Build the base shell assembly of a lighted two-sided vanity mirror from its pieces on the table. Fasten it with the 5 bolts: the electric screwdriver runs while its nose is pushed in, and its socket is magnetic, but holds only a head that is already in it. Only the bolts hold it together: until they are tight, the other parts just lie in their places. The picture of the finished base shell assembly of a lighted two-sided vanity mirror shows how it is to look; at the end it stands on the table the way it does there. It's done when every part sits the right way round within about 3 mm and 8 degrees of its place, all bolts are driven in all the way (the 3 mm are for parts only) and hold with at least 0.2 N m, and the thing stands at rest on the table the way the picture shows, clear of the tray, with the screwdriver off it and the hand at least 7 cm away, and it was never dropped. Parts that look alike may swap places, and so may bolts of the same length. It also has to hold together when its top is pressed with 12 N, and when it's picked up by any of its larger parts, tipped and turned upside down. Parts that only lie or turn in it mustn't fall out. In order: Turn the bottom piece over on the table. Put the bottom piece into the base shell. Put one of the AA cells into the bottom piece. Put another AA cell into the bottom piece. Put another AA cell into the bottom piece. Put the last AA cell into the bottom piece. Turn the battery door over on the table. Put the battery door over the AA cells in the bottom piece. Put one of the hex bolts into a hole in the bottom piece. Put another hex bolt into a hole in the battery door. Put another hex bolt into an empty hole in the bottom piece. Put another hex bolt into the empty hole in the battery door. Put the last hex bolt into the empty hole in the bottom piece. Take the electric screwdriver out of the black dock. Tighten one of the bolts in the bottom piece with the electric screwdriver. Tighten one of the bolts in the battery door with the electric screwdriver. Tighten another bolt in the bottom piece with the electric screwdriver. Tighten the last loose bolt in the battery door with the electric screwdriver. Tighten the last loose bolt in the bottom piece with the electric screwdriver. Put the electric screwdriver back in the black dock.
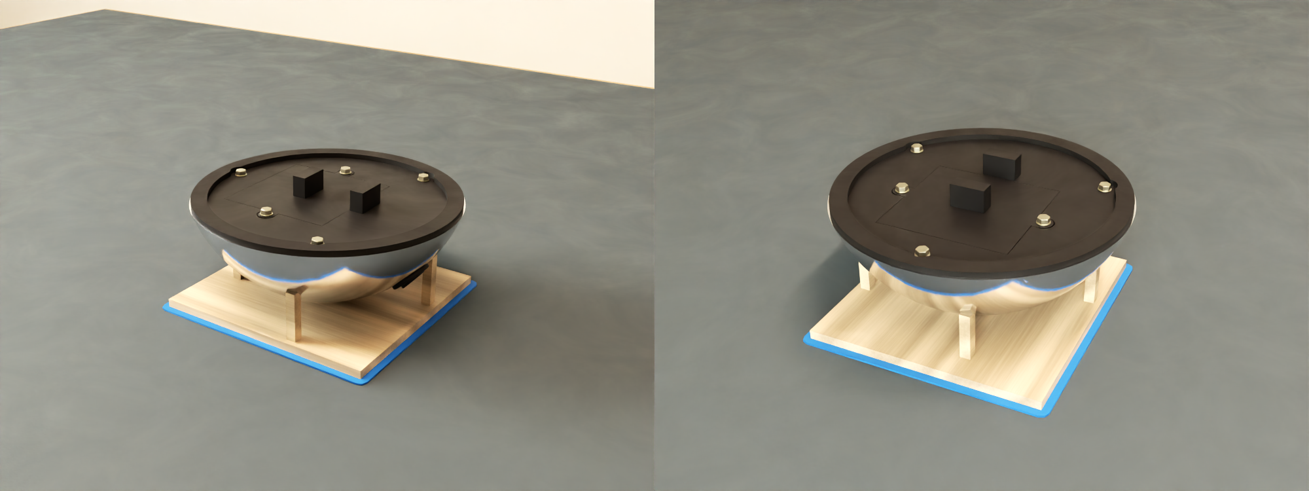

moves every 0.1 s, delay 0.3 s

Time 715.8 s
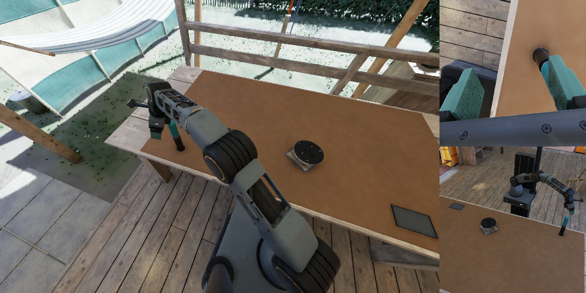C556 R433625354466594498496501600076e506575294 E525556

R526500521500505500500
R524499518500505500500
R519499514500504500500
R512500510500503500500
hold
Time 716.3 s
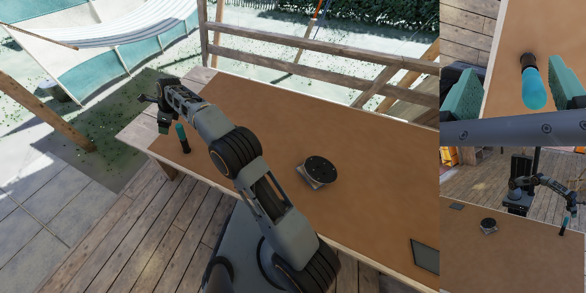C556 R442625363466594500504501600076e511574296 E525556

R501500500
hold
hold
hold
hold
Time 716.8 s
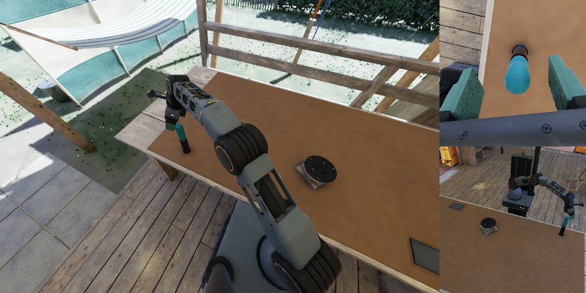C556 R447625366466594502507501600076e512574296 E525556

B500500500
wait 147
R501503500500500500480
R504510500
R506516500
R508520500
R507521500
R504520500
R501517500
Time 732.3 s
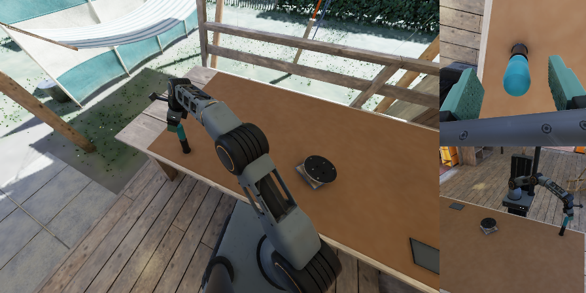C556 R448630366466594501507501600067e513573296 E525556

R500515500
R500512500
R500508500
R500505500
R500503500
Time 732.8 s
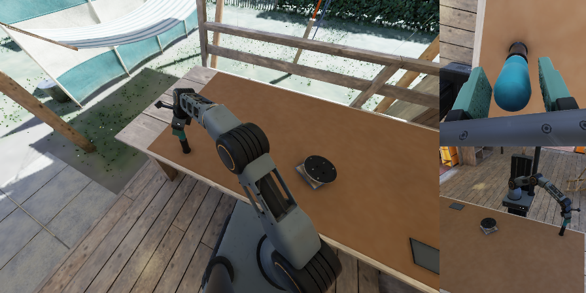C556 R450640366466594501507501600056e513574297 E525556

R500502500
R500501500
R500500500500500500460
R500500500500500500460
R500500500500500500460
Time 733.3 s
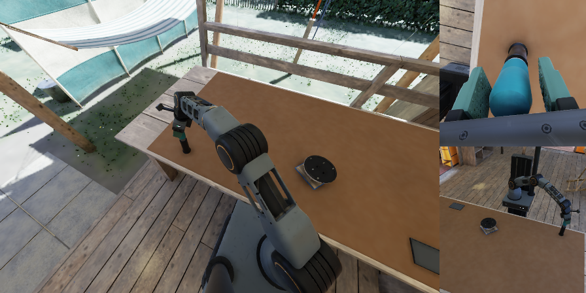C556 R450642366466594502507501600056e513575297 E525556

hold
R501500500500500500460
R501500500500500500460
R500500500500500500490
R500500500500500500490
R500500500500500500490
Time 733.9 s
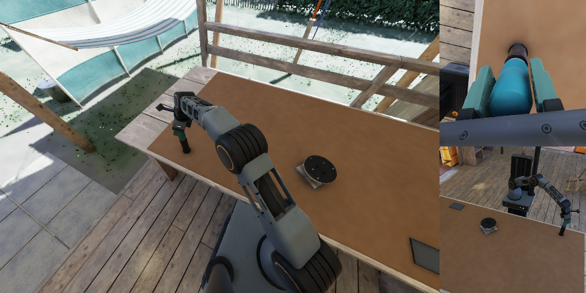C556 R450642366466594501507501600037e513575298 E525556

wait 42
R500497500
R500489500
R500478500
R501463500
R501454501
R500447501
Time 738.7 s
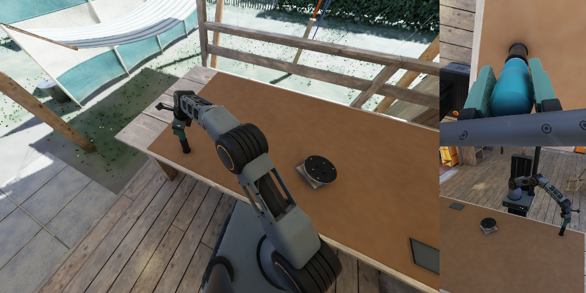C556 R450638366466594501507501600037e513574297 E525556

R503447499500501500500
R514453496500503500500
R527464492501506500500
R540481488500510500500
R548495485500512500500
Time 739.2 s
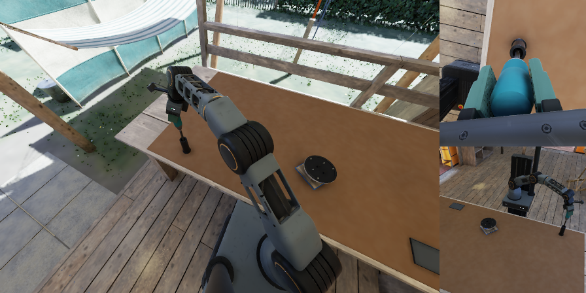C556 R452614366466594502509501600037e516568294 E525556

R552501483499513500500
R553502482500513500500
R552502483500513500500
R553502484500513500500
R552501484499513500500
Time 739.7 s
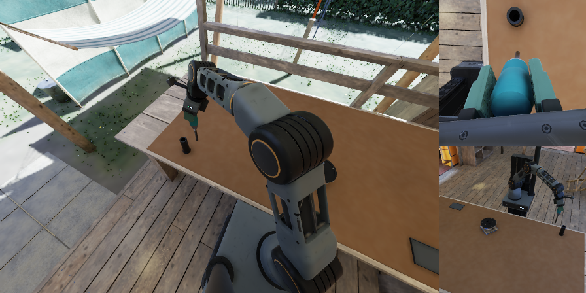C556 R475610358466594509529501596037e531548280 E525556

R553502484499513500500
R552502485500513500500
R552502485500513500500
R552502484500513500500
R552502483500513499500
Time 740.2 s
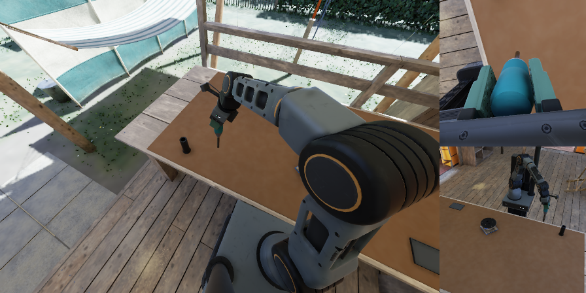C556 R503612350469593517551501586037e543539265 E525556

R552502484499513499500
R552502484499513500500
R553502485500513500500
R553502484500513499500
R554502484500514499500
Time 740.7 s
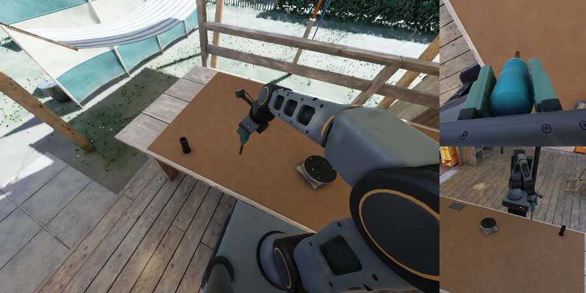C556 R530613342473593524570502572037e550536251 E525556

R554502485500514500500
R553502486500513500500
R552502486499513499500
R553502485499513499500
R554501485500513499500
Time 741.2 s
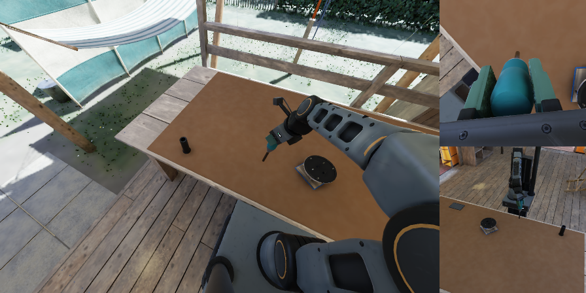C556 R557615334479593530585502553037e552535242 E525556

R554502485500513499500
R553502485499514499500
R554502485499514500500
R554502484500514500500
R553502484500513499500
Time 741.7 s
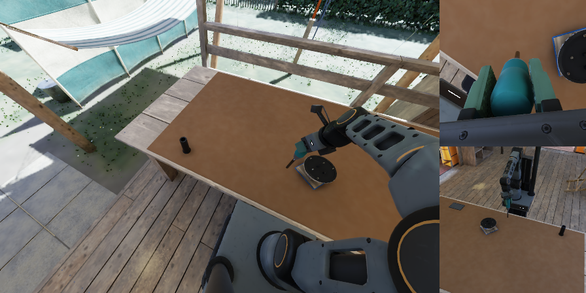C556 R584617326488594533595501531037e552535242 E525556

R552502485499513499500
R547501487499511499500
R539502489500510499500
R527506492500507499500
R516508496500504500500
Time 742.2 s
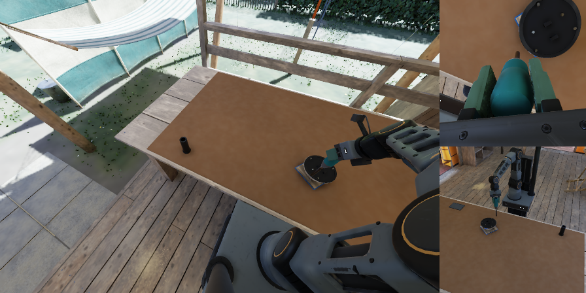C556 R610618318496594534600501509037e557536247 E525556

R508508499
R503505500
R500503500
hold
hold
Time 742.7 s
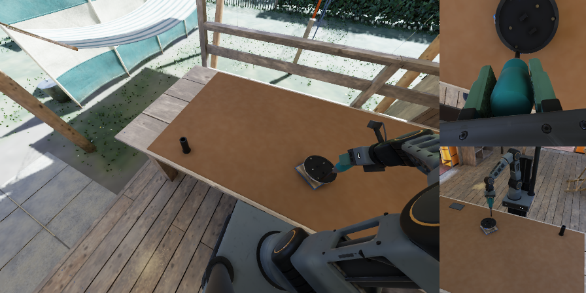C556 R618622315498594535600501502037e561536249 E525556

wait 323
R502499501500500501500
R505501504500500504500
R507503507500500506500
R508504507500500506500
R506504506500500505500
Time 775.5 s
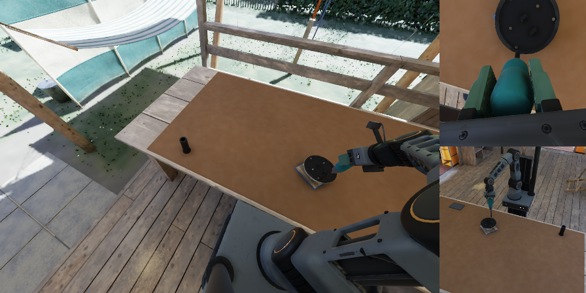C556 R619623316496594535600503502037e563537251 E525556

R503504503
R501503500
R500501499
R500501499
hold
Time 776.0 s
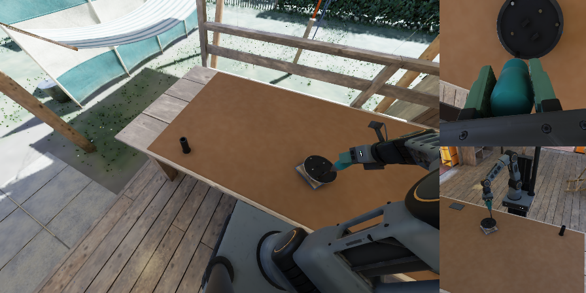C556 R621625319490593535599510502037e568538255 E525556

hold
hold
R500499500
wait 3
R500501500
R500504500
R500506500
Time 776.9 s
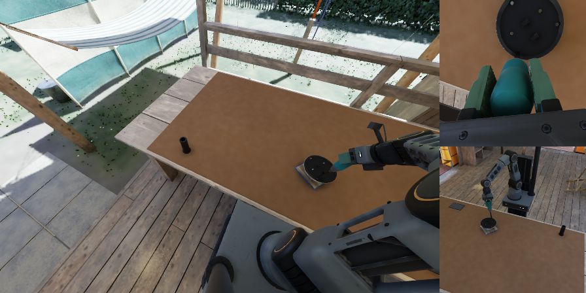C556 R621626319490593535599510502037e568538255 E525556

R500508499
hold
R500504500
hold
R499505500
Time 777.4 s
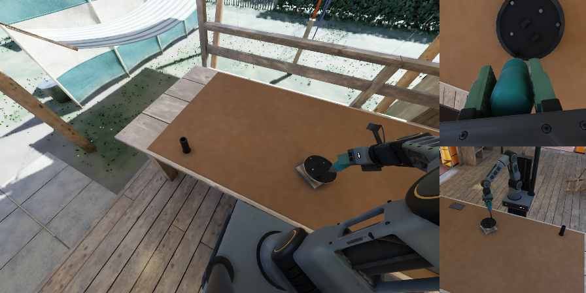C556 R622628319489593535599511502037e570539256 E525556

hold
R500505500
hold
hold
hold
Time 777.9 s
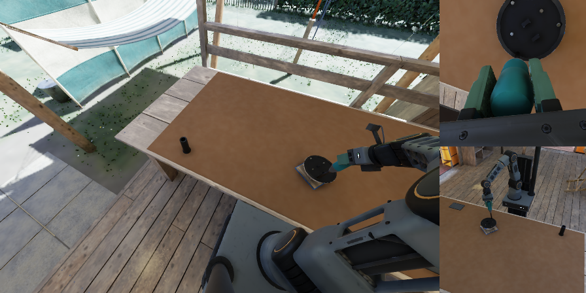C556 R621628319489593535599511502037e570539256 E525556

hold
hold
hold
hold
hold
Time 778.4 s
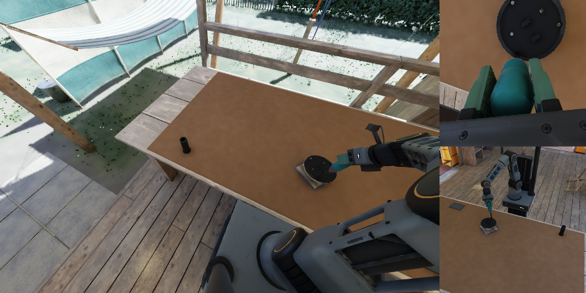C556 R621628319489593535599511502037e570539256 E525556

hold
R500505499
hold
R501505500
R501506500
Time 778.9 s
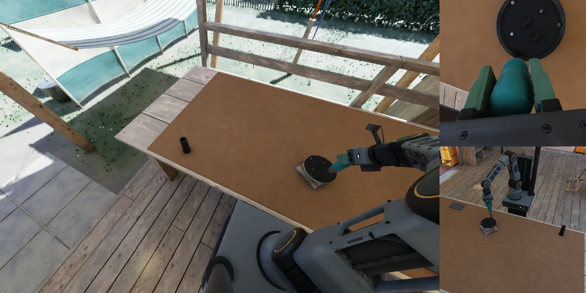C556 R621628319489593535599511502037e570539256 E525556

hold
R500505500500500499500
hold
R501506500
R500506500499500499500
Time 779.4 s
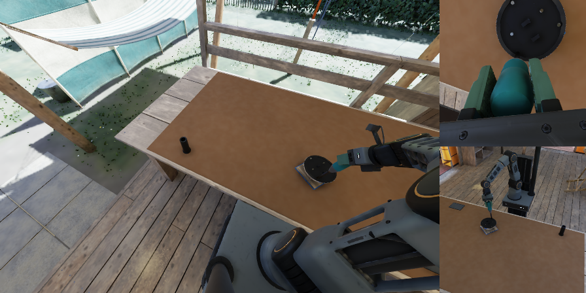C556 R622628319488593535599512502037e570539256 E525556

hold
R500505500
hold
hold
hold
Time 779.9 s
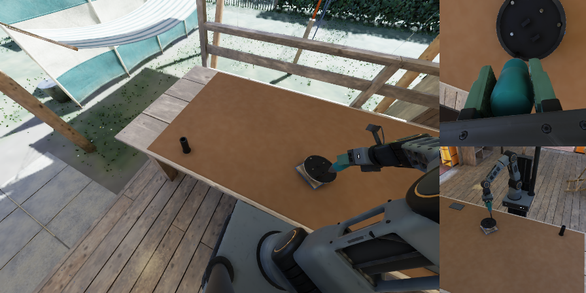C556 R622628319488593535599512502037e570539256 E525556

hold
R500505500
R497505500499500497500
R495505500499500495500
R493505500499500494500
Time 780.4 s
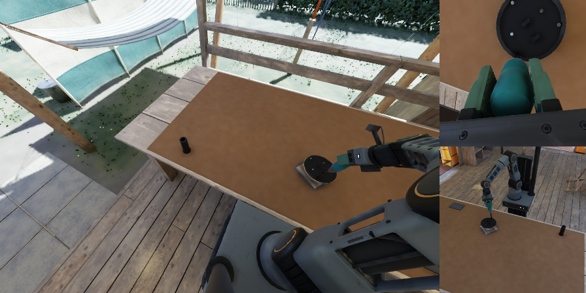C556 R622628319488593535599512502037e570539256 E525556

R494506500499500495500
R494506500499500495500
R494506500499500495500
R496506500
hold
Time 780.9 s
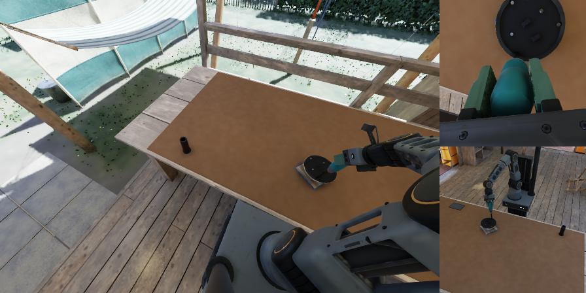C556 R619628319496594535600504501037e566538254 E525556

hold
hold
R500506500499500499500
hold
hold
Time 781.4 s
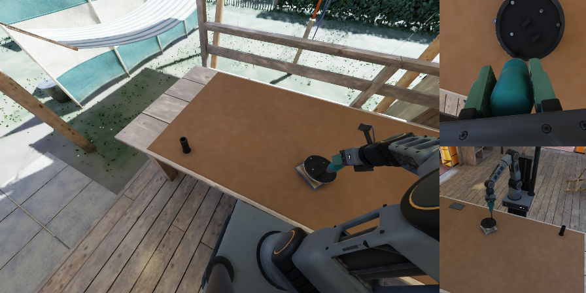C556 R618628319498594535600502501037e565537253 E525556

hold
hold
hold
hold
hold
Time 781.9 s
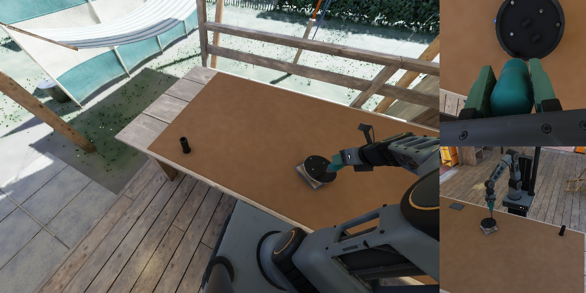C556 R618628319498594535600502501037e565537253 E525556

hold
hold
hold
hold
hold
hold
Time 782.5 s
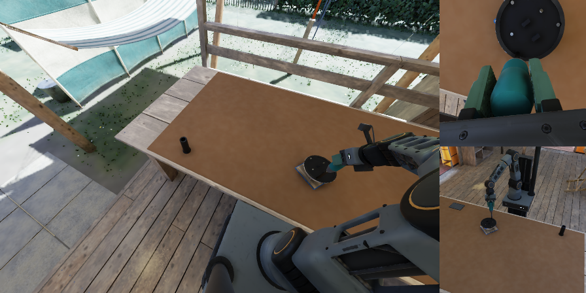C556 R618628319498594535600502501037e565537253 E525556

hold
hold
hold
hold
hold
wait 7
